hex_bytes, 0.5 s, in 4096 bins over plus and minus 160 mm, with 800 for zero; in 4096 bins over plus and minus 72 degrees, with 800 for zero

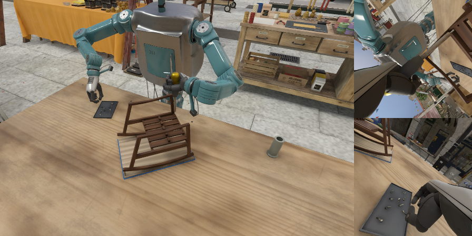R -417 635 879, 17 98 -10, -25 -5 -97, 0, tips 18 35 106, 19 58 108, 6 43 75. L -62 399 691, -98 9 18, -18 -6 -98, 0, tips 36 -63 103, 20 -35 71, 5 -35 70. Base. Camera 678, 1 65 76, 100 -1 0

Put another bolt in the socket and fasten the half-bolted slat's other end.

7D37FA87A7FE7F0802FFF8008008008008008008008008008767F580D800800800FFF8008008007FB7F4800800800800800800800
